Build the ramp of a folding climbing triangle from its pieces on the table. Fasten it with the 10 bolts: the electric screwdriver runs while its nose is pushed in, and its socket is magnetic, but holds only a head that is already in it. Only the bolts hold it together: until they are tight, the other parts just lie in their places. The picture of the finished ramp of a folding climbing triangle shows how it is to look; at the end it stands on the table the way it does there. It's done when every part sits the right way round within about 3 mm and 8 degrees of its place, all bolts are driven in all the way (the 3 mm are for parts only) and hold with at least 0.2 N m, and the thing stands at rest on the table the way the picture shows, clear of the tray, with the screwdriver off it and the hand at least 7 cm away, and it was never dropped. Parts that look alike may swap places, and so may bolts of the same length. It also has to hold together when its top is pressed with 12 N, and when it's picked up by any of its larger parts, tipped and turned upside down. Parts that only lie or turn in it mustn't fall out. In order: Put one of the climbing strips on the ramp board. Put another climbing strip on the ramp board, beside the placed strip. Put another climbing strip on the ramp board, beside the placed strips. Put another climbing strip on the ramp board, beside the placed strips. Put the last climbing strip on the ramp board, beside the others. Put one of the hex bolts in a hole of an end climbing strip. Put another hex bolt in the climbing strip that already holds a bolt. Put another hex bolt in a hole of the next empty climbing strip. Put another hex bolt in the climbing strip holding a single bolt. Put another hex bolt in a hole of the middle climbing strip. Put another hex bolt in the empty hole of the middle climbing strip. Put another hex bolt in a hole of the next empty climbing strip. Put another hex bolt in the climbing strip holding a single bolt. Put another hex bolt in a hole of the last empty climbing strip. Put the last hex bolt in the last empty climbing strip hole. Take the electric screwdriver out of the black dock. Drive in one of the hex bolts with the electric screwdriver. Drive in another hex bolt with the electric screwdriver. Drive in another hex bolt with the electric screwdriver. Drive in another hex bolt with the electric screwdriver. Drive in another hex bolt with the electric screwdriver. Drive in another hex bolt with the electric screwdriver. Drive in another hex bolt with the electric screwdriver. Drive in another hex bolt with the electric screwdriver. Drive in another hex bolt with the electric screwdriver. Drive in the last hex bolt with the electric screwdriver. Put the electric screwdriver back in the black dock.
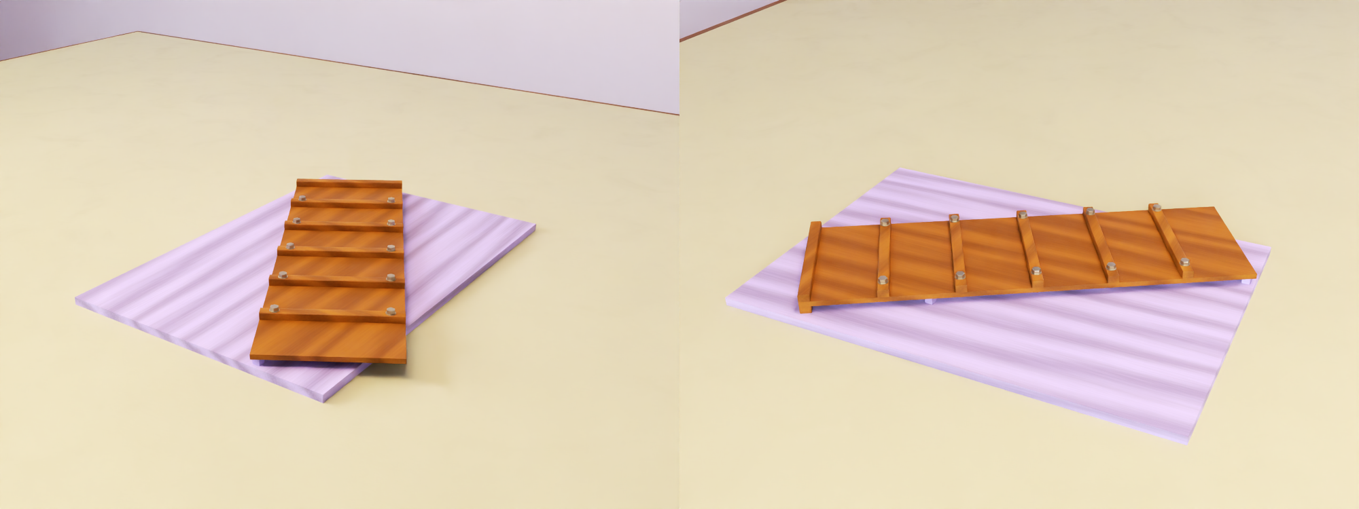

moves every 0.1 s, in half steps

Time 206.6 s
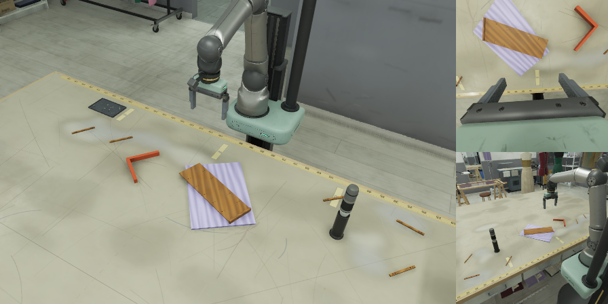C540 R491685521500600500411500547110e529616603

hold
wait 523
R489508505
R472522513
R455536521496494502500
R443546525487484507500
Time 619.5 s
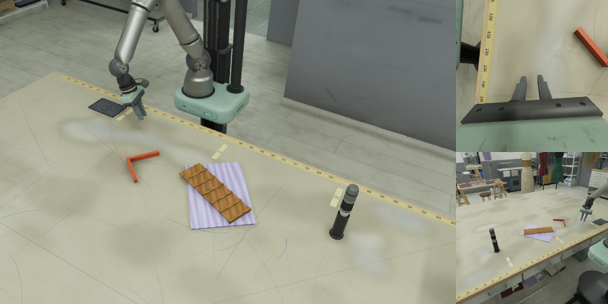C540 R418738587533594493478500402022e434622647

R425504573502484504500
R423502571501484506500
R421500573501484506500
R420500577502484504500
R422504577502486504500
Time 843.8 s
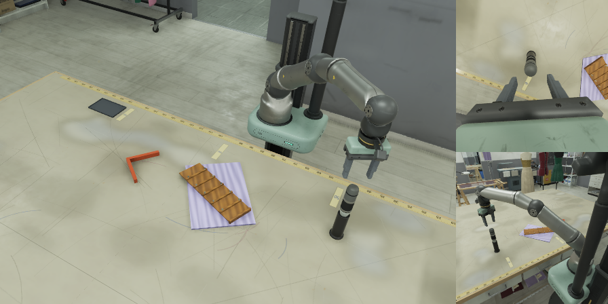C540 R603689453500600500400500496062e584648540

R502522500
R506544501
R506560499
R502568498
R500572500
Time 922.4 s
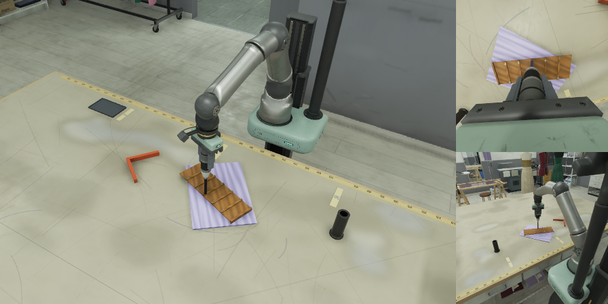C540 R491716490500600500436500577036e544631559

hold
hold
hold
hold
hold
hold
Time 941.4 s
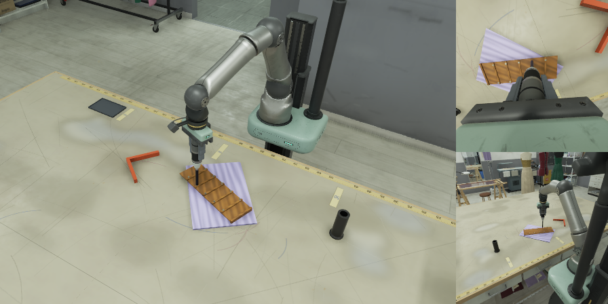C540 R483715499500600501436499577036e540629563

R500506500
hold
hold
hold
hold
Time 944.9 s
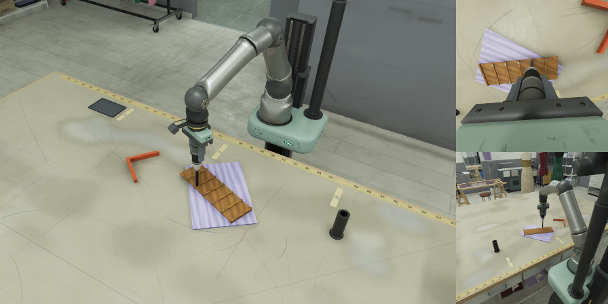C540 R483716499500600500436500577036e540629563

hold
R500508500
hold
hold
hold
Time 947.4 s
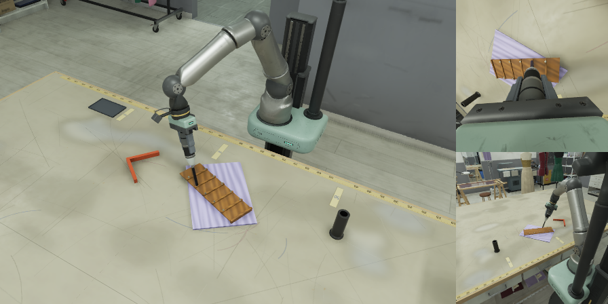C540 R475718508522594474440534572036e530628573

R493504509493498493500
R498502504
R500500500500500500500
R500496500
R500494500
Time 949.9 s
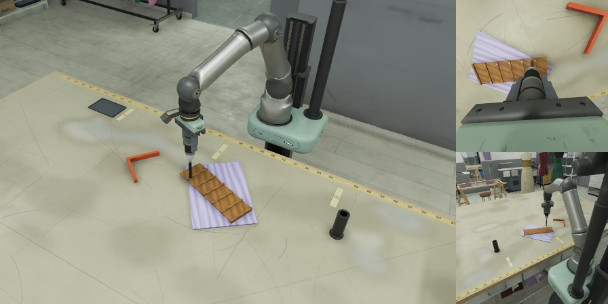C540 R476713507500600500436500577036e538627568

hold
hold
hold
hold
hold
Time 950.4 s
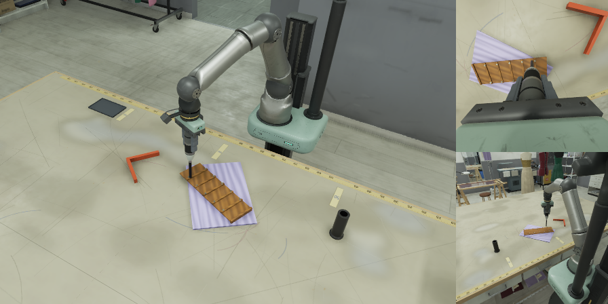C540 R476713507500600500436500577036e538627568

hold
hold
hold
hold
hold
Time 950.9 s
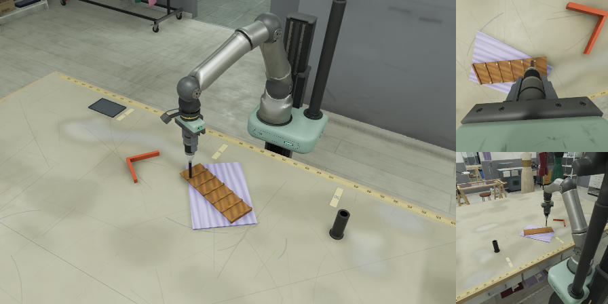C540 R476713507500600500436500577036e538627568

hold
hold
hold
hold
hold
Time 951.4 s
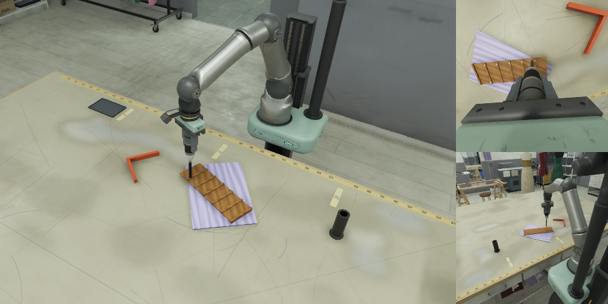C540 R476713507500600500436500577036e538627568

hold
hold
hold
hold
hold
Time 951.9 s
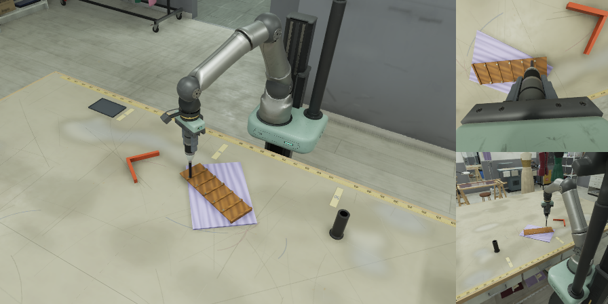C540 R476713507500600500436500577036e538627568

hold
hold
hold
hold
hold
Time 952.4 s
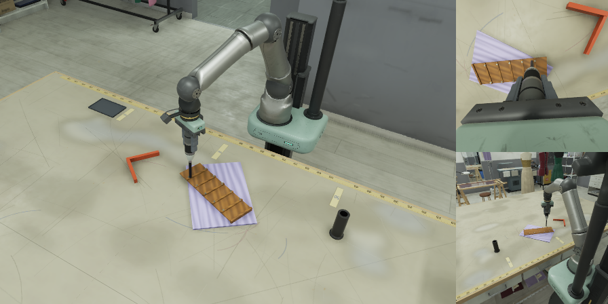C540 R476713507500600500436500577036e538627568

hold
hold
hold
hold
hold
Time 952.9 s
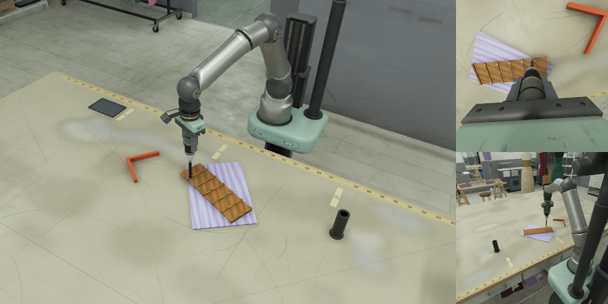C540 R476713507500600500436500577036e538627568

hold
hold
hold
hold
hold
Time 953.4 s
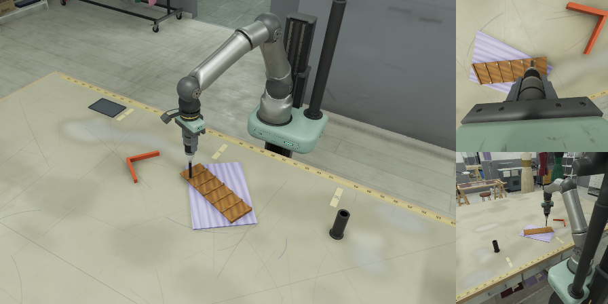C540 R476713507500600500436500577036e538627568

hold
hold
hold
hold
hold
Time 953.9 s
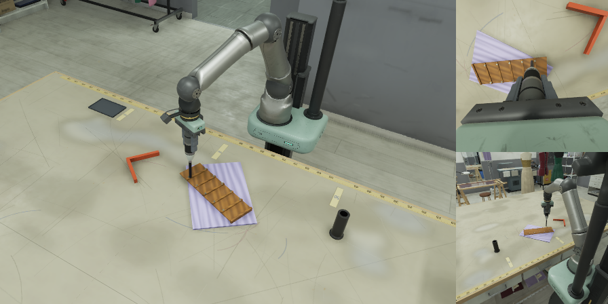C540 R476713507500600500436500577036e538627568

hold
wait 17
R498498504
R495498507
R493498511
R493498509
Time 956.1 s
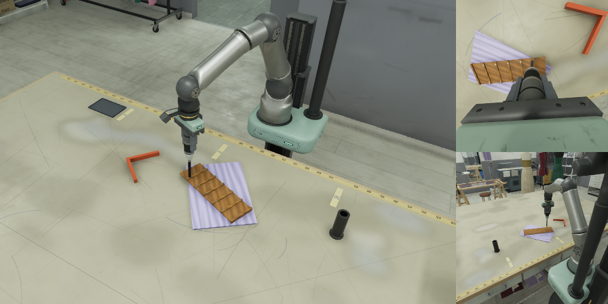C540 R475713508500600500436500577036e538627568

R495500507
R498500504
R498500500
R500502500
R500502500
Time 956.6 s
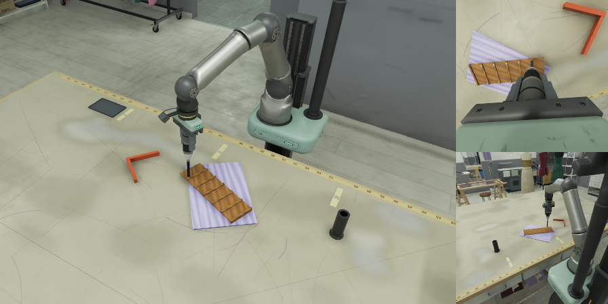C540 R474714509500600500436500577036e538627568

R502500500
R502500500
R502500500
R502500500
R502500498
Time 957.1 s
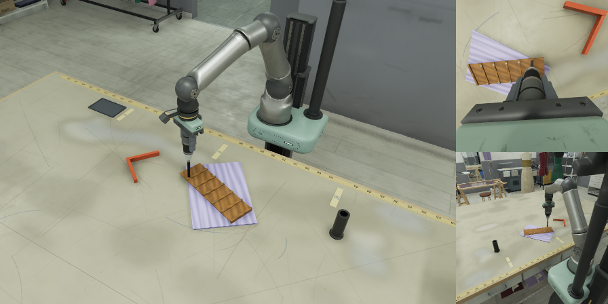C540 R475714509500600500436500577036e538627568

R502500500
R500500500
R500500500
hold
hold
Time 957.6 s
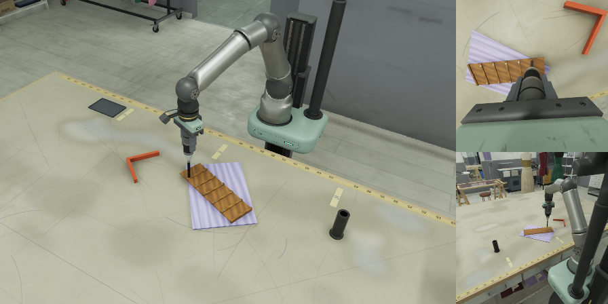C540 R475714509500600500436500577036e538627568

R500502500
hold
R500504500
hold
hold
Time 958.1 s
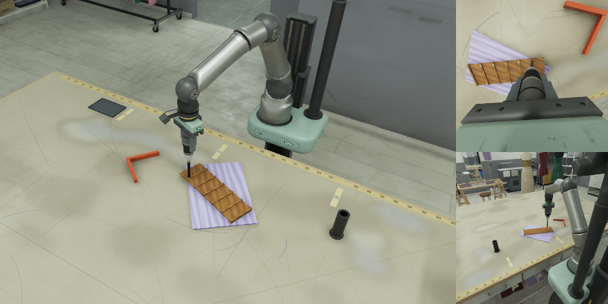C540 R475715509500600500436500577036e538627568

R502504500
hold
hold
hold
hold
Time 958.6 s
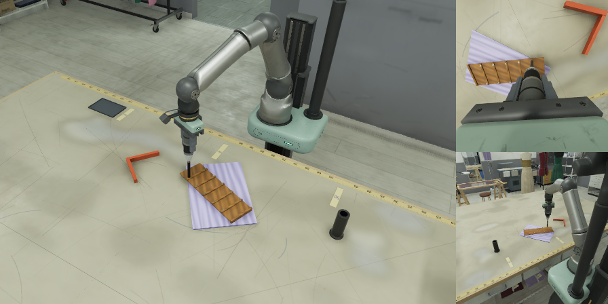C540 R475715509499600500436500577036e538627568

hold
hold
hold
hold
R500504500
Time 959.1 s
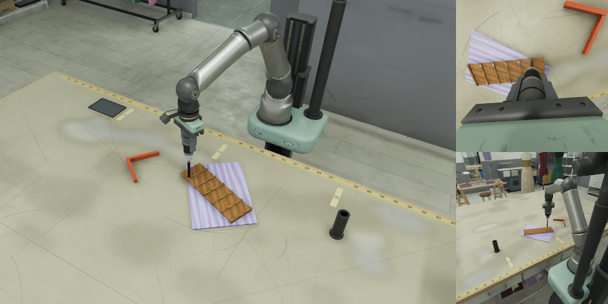C540 R475715509499600500436500577036e538627568

hold
hold
R500506500
Re503502490
hold
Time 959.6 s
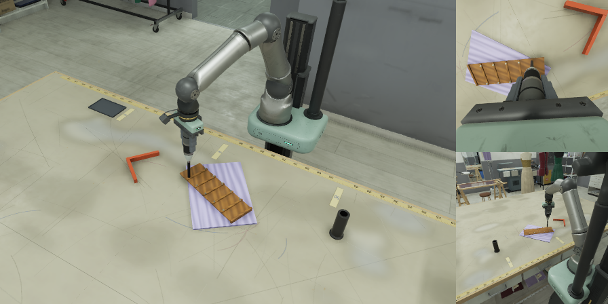C540 R475715509500600500436500577036e538627568

R500506500
hold
hold
R500506500
hold
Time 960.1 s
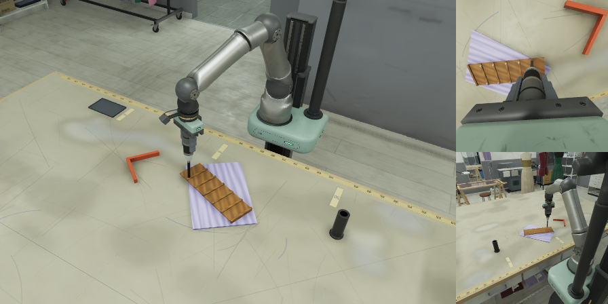C540 R475715509500600500436500576036e538627567

hold
R500506500
hold
hold
R500506500
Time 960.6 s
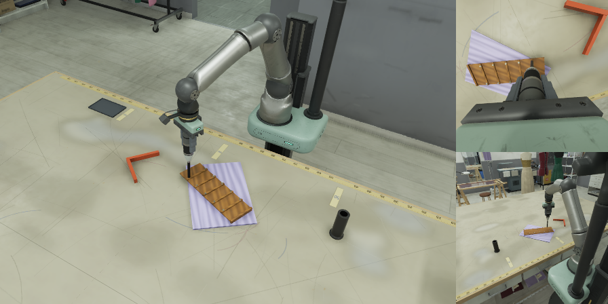C540 R475715509500600500436500576036e538627567

hold
R500508502
hold
hold
hold
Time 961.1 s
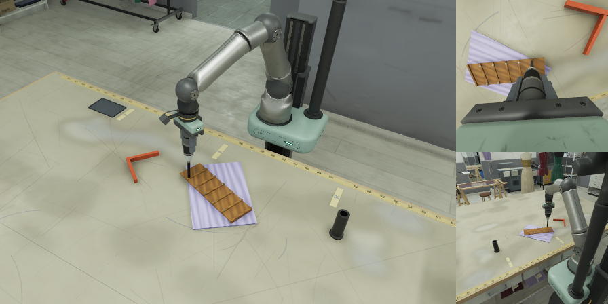C540 R475716509500600499436500576036e538627567

hold
hold
R500508500
hold
hold
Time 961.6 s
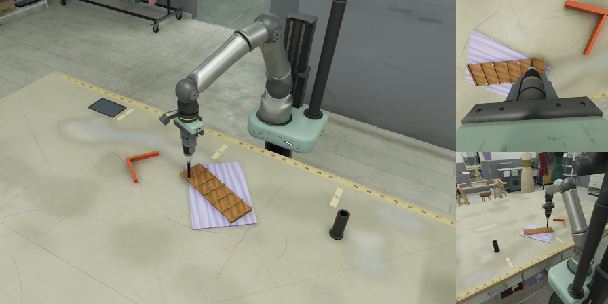C540 R475716509500600500436500576036e538627567

hold
hold
R500508500
hold
hold
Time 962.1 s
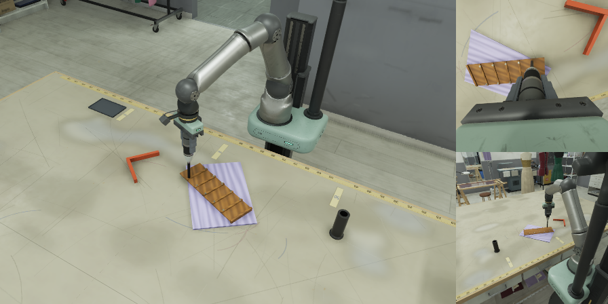C540 R475716509500600500436500576036e538628567

hold
hold
R500508500
hold
hold
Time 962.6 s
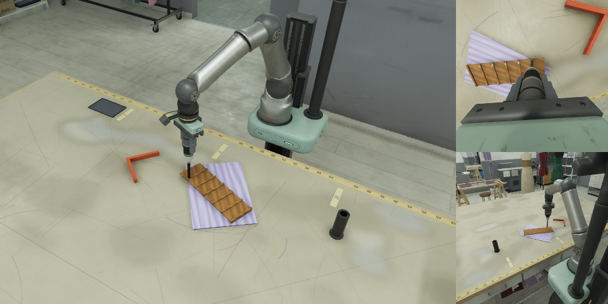C540 R475716509500600500436500576036e538628567

hold
hold
hold
hold
hold
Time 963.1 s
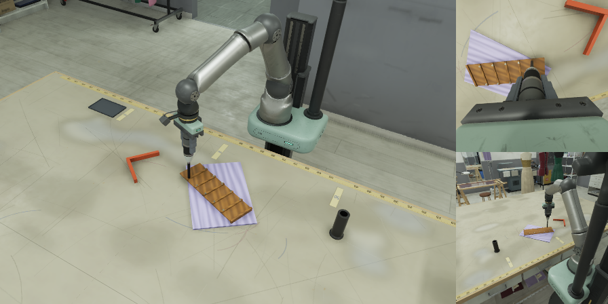C540 R475716509500600500435500576036e538628567

hold
hold
hold
hold
hold
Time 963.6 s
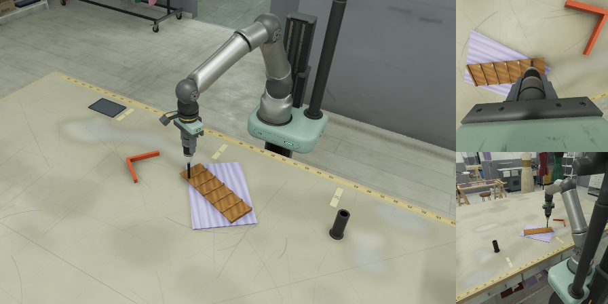C540 R475716509500600500435500576036e538628567

hold
hold
hold
hold
hold
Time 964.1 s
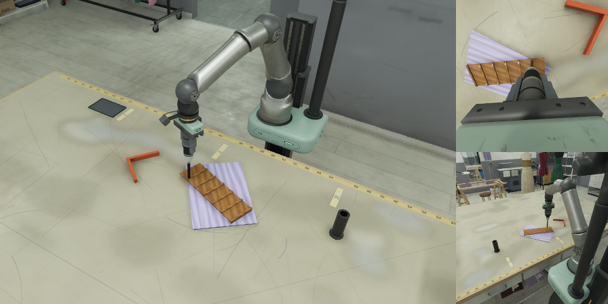C540 R475716509500600500436500576036e538628567

hold
hold
hold
hold
hold
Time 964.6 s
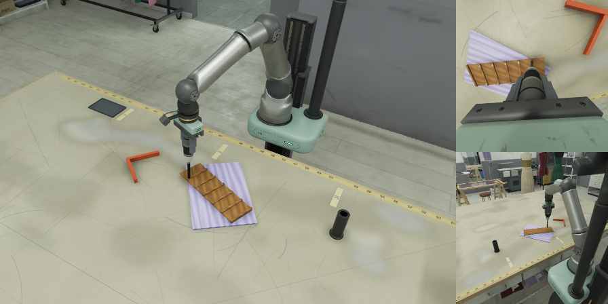C540 R475716509500600500436500576036e538628567

hold
hold
hold
hold
hold
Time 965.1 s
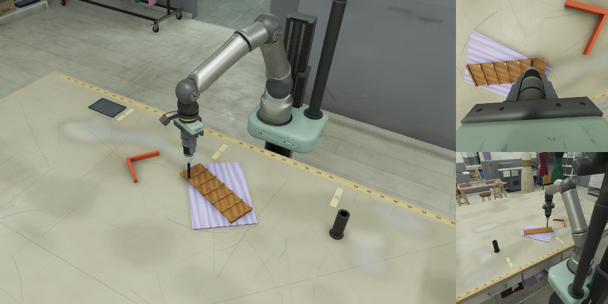C540 R475716509500600500436500576036e538628567

hold
hold
hold
hold
hold
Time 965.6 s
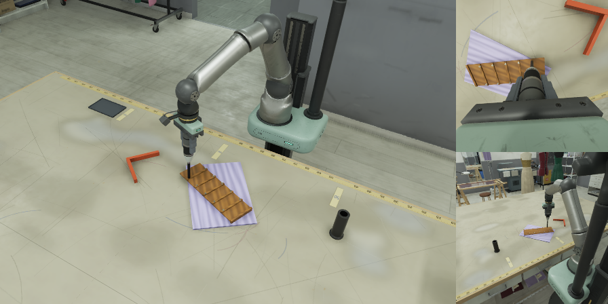C540 R475716509500600500436500576036e538628567

hold
hold
hold
hold
hold
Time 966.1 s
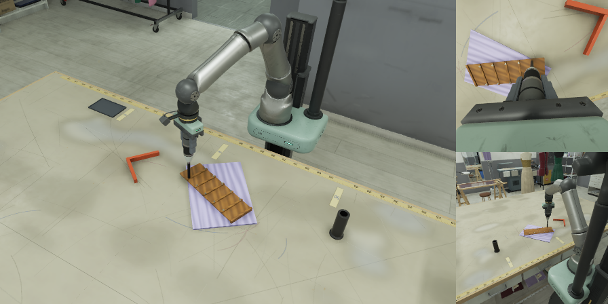C540 R475716509500600500436500576036e538628567

hold
hold
hold
hold
hold
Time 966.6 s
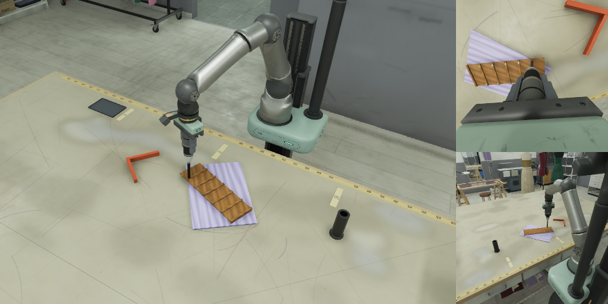C540 R475716509500600500436500576036e538628567

hold
hold
hold
hold
hold
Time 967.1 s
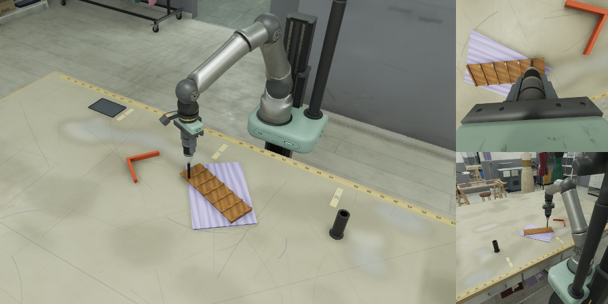C540 R475716509500600500436500576036e538628567

hold
hold
hold
hold
R500504500
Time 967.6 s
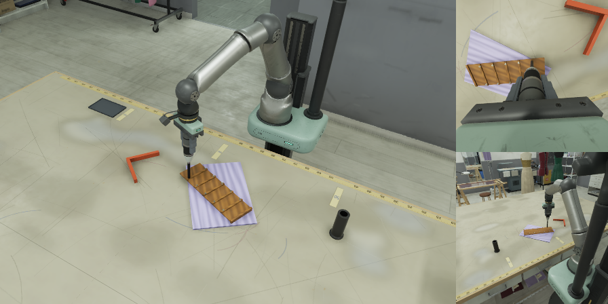C540 R475716509500600500436500576036e538628567

R500500500
R504498502500500502500
R509500507495500505500
R515502512491500511500
R518502516488500513500
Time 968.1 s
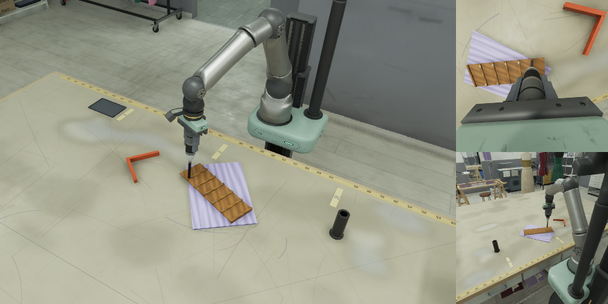C540 R477716511493600495435500576036e541625571

R520506519486500516500
R524508521484500518500
R524508521484500518500
R522510519486500516500
R518508516488500513500
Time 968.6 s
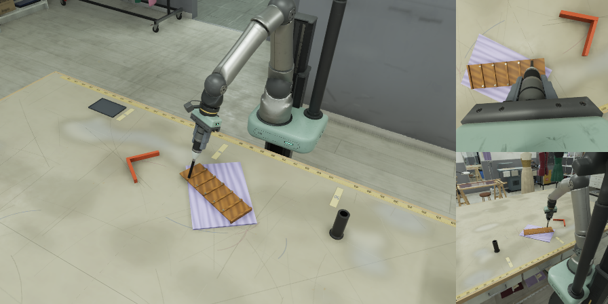C540 R483718516475595479435500576036e551617585

R515508512491500509500
R509504507495500505500
hold
R500498500
R500494500
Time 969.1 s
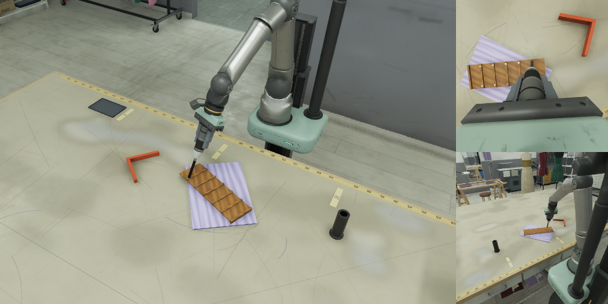C540 R485718518472593476435500576036e553616589

R500490500
R500486500
R502484502502502498500
R507482505505502495500
R509484507512500487500
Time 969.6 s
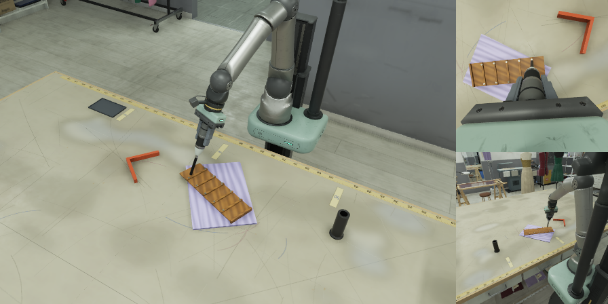C540 R486714518475595479436500577036e554615590

R505486507517500480500
R502490502519500476500
R504490500521500474500
R504494502519500476500
R506498503516500482500
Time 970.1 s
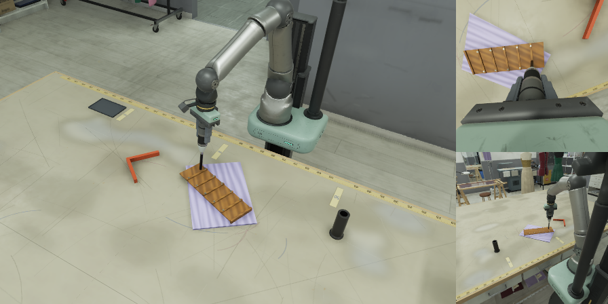C540 R487712519497600497436500577036e549619581

R505498505511500489500
hold
R500498502500500498500
hold
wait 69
R502498500
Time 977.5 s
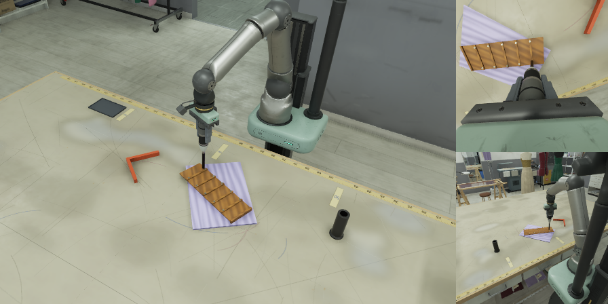C540 R488713520500600501436500577036e547620579

R504498502
R507498507
R507498507
R505500505
R504502502
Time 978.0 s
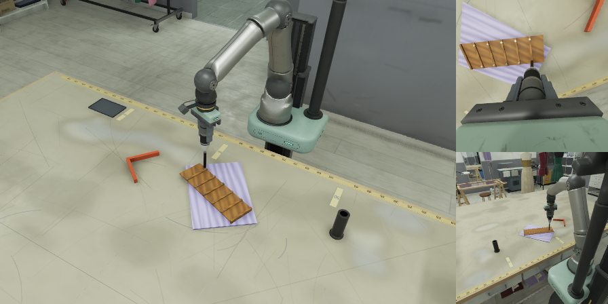C540 R489713521500600501436500577036e548619580

R502502502
hold
R500502500
R500502500
R500502500
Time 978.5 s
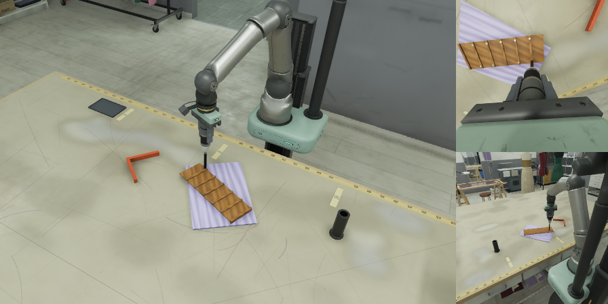C540 R489714521500600501436500577036e548619580

hold
R500502500
hold
hold
R500504500
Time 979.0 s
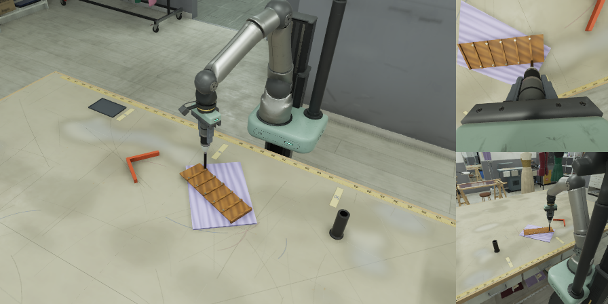C540 R489714521500600501436500577036e548619580

hold
R500504500
R500504500
hold
R500504500
